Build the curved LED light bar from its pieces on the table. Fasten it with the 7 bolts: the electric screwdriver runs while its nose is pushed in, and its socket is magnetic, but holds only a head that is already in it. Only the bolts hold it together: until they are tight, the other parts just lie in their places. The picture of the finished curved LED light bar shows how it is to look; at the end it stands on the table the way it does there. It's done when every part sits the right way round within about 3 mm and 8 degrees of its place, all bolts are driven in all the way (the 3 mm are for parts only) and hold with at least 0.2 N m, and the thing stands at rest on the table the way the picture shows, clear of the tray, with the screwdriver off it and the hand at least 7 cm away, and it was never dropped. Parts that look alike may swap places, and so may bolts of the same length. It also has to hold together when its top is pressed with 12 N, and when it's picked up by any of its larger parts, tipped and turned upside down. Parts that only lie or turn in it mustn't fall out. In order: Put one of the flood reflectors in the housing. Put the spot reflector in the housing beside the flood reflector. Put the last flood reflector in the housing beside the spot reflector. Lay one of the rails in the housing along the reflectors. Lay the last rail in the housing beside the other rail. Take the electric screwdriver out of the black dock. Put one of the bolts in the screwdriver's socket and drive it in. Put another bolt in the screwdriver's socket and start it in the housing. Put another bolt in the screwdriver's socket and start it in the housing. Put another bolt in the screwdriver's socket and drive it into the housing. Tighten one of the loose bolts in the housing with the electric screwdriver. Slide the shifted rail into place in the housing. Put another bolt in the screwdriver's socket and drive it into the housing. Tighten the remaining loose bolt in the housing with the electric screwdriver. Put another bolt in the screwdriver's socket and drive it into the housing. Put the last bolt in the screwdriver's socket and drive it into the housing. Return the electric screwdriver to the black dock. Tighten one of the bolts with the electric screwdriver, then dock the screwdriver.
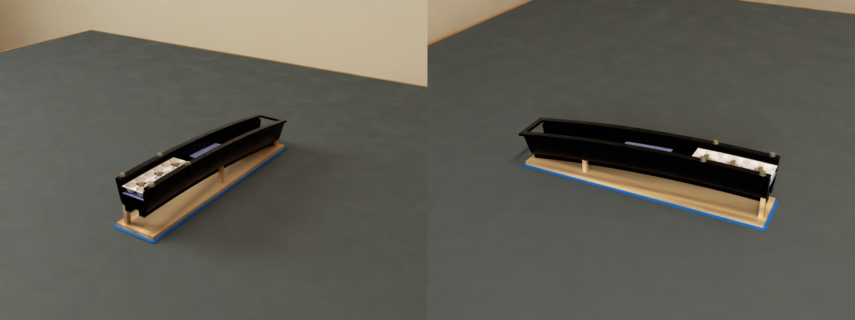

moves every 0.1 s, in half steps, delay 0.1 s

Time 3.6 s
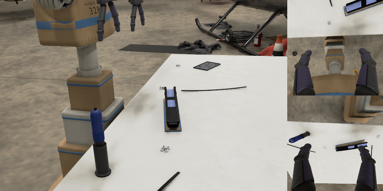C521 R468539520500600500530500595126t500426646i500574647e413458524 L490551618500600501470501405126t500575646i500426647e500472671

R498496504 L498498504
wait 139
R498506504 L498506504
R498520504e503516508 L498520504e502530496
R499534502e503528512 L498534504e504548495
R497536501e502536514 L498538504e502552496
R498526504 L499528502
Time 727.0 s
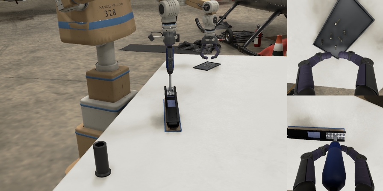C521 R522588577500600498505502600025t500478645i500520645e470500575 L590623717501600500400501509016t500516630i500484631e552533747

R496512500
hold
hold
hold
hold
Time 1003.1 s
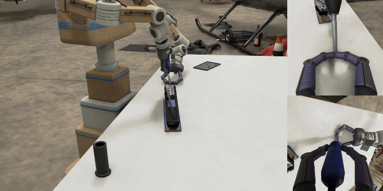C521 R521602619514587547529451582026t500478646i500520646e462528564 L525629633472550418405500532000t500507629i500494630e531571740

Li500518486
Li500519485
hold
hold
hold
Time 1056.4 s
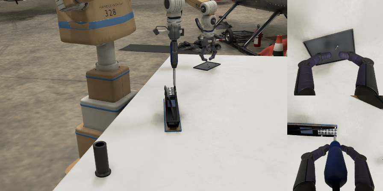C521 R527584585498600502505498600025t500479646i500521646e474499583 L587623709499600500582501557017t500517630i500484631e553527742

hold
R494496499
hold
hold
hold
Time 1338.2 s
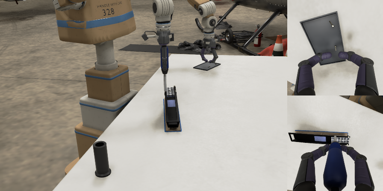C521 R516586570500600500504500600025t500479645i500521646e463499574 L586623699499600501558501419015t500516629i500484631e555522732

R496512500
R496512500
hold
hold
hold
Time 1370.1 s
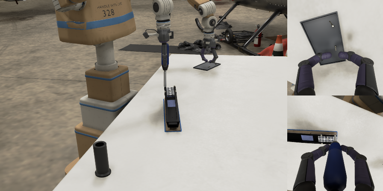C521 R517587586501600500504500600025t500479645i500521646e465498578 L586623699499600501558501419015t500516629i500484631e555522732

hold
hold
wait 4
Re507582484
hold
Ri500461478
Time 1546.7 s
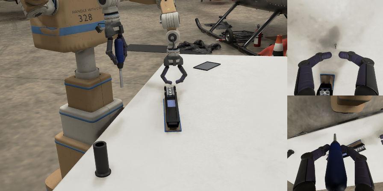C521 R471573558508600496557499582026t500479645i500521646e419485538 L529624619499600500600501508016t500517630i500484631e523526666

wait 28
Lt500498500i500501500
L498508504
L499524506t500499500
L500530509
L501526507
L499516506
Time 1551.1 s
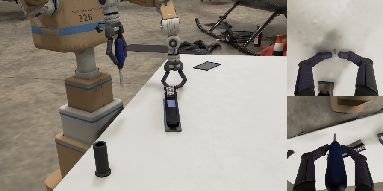C521 R471573558508600496557499582026t500479645i500521646e419485538 L529631620499600500600501508014t500515630i500485631e522531665

L498502505
L498502505
hold
hold
Lt500500501
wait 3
L498500505e497512501
hold
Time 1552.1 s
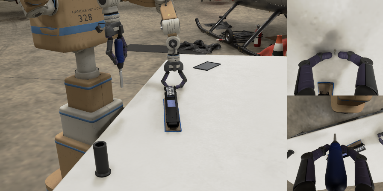C521 R471573558508600496557499582026t500479645i500521646e419485538 L529631620499600500600501508013t500515630i500485630e522531666

Li500500501
hold
Lt500499500i500502500
Lt500497499i500505498
hold
L498500504t500497499i500504498
Li500503499
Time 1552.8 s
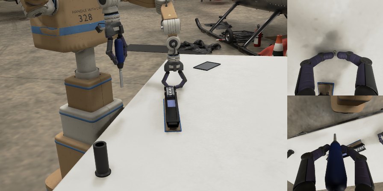C521 R471573558508600496557499582026t500479645i500521646e419485538 L529632621499600500600501508005t500512628i500490629e522532666

Lt500498500
Li500502500
Lt500498500i500502500
hold
Lt500498500i500502500
hold
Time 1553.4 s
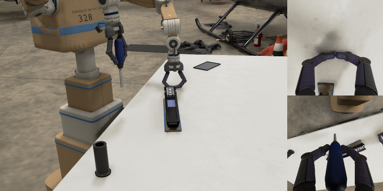C521 R471573558508600496557499582026t500479645i500521646e419485538 L529632621499600500600501508000t500509628i500493628e522532666

Li500502500
L499500502t500498500
hold
Li500502499
Li500503499
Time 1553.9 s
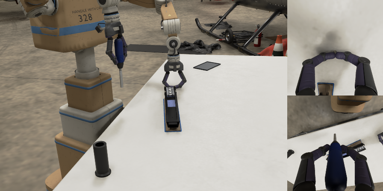C521 R471573559508600496557499582026t500479645i500521646e419485538 L529632621499600500600501508000t500508628i500493629e522532666

L497500503
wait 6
Le495534506
hold
hold
Lt500496498i500507496
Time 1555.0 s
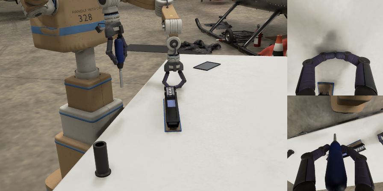C521 R471573558508600496557499582026t500479645i500521646e419485538 L529632620499600500600501508000t500508628i500493629e522536667

Lt500491495i500514491
Li500515490
L499496506t500490494
L498492504i500516489
L498488504t500490494
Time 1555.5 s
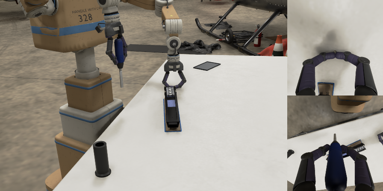C521 R471573558508600496557499582026t500479645i500521646e419485538 L529631620499600500600501507000t500507628i500494629e522536667

L497484501t500491495i500515490
L498480504t500494497i500511493
L498480504t500496498i500508495
L498486504t500499500i500504498
hold
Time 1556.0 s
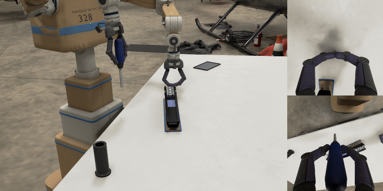C521 R471573558508600496557499582026t500479645i500521646e419485538 L529628621499600500600501508000t500507629i500494630e523534668

L497496501
Lt500498499i500505497
hold
L498498504
hold
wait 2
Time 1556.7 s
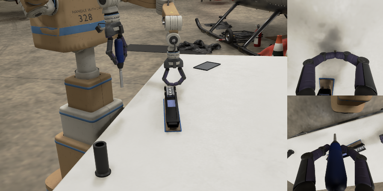C521 R471573558508600496557499582026t500479645i500521646e419485538 L529628621499600500600501508000t500507629i500494630e523534668

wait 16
L498492504
L498476504
L498466504
L498474504
hold
hold
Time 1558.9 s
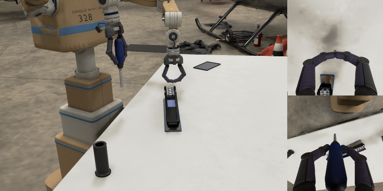C521 R471573558508600496557499582026t500479645i500521646e419485538 L529623621499600500600501508000t500507629i500494630e524531669

hold
hold
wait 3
Lt500498500 B500505501
B501517503
B502532506
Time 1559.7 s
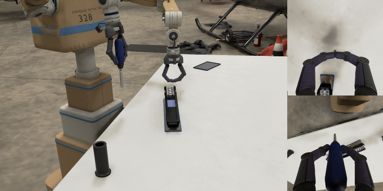C521 R471573559508600496557498582026t500479645i500521646e420485538 L529623622499600500600501508000t500507629i500494630e524531670

Li500506496 B503545509
B504554512
B504557512
B503554511
B503544509
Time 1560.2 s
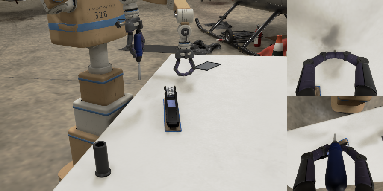C521 R491573582508600496554499584026t500479645i500521646e438485556 L547623646499600500599501511000t500506630i500494630e538531691

B502529506
L495496496501500498500 B501514503
hold
hold
hold
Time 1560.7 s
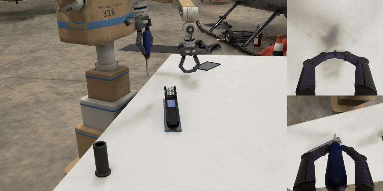C521 R498573590508600496553499585026t500479645i500521646e447485566 L553623655500600500599500513000t500506630i500494630e545531703

hold
hold
hold
hold
hold
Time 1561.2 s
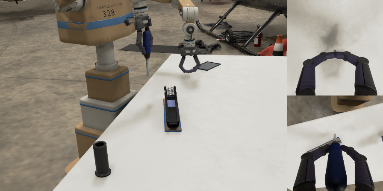C521 R498573590508600496553499585026t500479645i500521646e447485567 L553623655500600500599500513000t500506630i500494630e545531703

hold
hold
hold
hold
hold
hold
hold
hold
hold
hold
hold
hold
hold
hold
hold
hold
hold
hold
hold
hold
hold
hold
Li500506495
hold
Lt500499500
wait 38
L496498500497494501500
L493498497495484502500
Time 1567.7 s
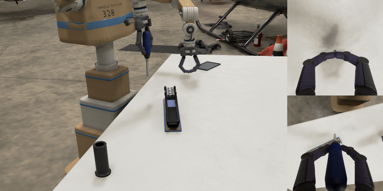C521 R498573590508600496553499585026t500479645i500521646e447485567 L553623655500600500599500513000t500507630i500494630e545531703

L485498493489466506500
L478496490482450511500
L474496486477440516500
L473496483478434519500
L473496483479432521500
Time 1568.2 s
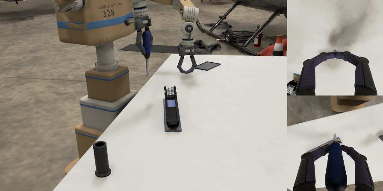C521 R498573590508600496553499585026t500479645i500521646e447485567 L548623652494599485586513549000t500507630i500494630e548535711

L473496483479432526500
Ri500476490 L473496483480432530500
L472498485482434534500
L472498485484436535500
L473498483483438536500
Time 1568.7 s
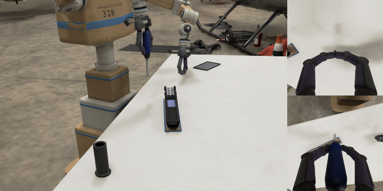C521 R498573590508600496553499585026t500479645i500521646e447485567 L541623646485592463538539584000t500507630i500494630e548545723

R500498504503500499500 L471498482484438541500
R503498508506498496500 L471498482486442544500
R510502516511494494500 L473498483487442547500e481536531
R517504521519492491500 L471498482489444548500
R523508528525492489500 L473498483490446550500
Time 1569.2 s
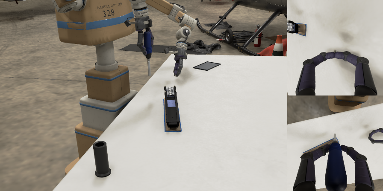C521 R500574592511599503550492586026t500479645i500521646e446486565 L534622641478579443473551582000t500507630i500494630e545556733

R524508529528490486500 L473498481489450552500
R525508531528490486500 L473498481490452555500
R525506531528490486500 L471500482491454558500
R525508531527490484500 L471500482493456558500
R524510529527490484500 L474502484492460560500
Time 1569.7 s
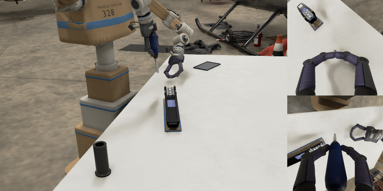C521 R508577601522593530539464584026t500479645i500521646e443497558 L526622635471561426418524552000t500507630i500494630e535568740

R524518530524492487500 L478510486494468552500
R521528536520494489500 L483518488498480534500
R520546542512496492500 L490522493499488517500i500507495
R518560543 L496526500t500498499i500508494
R513560539e537536519 L498522504
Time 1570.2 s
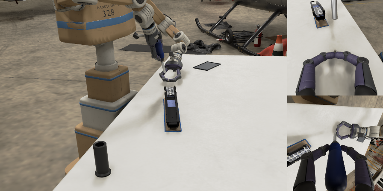C521 R514585610527586544532449580026t500479645i500521646e445507557 L523626632469550419407500536000t500507630i500494630e529574739

R510556535 L498514504t500497499i500509493e501500492
R507542527e526528516 Li500510493
R502538521 L497502503500500500500t500496498i500511492e506510501
R504518515 Lt500495498
R500516511 Li500512491
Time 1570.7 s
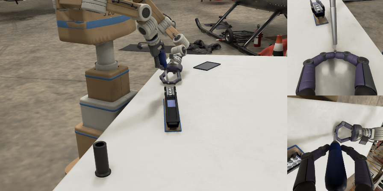C521 R516598617527586544532449580026t500479645i500521646e452515560 L522629632469550419407500536000t500507629i500494630e528574738

R502500505e508498506 Lt500497499i500509493
Lt500499500i500506496
hold
hold
R497496501
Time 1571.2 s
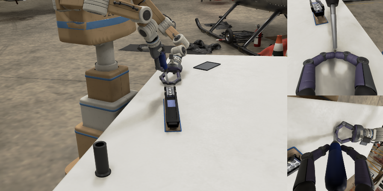C521 R517600618527586544532449580026t500479645i500521646e453517561 L523629632469550419407500536000t500507630i500494630e528574739

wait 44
Ri500477491
hold
hold
hold
hold
hold
hold
hold
hold
hold
hold
hold
hold
hold
hold
hold
hold
hold
hold
hold
hold
hold
hold
R498500504
R500502504
R500500504
hold
hold
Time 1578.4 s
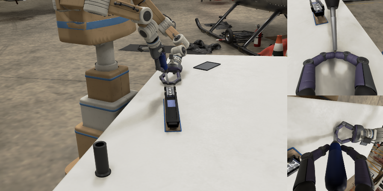C521 R517601618527586544532449580026t500479645i500521646e453517562 L523629632469550419407500536000t500507630i500494630e528574739

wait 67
R499498502
R500500504
R499506506
R500508509
R500510509 Li500507495
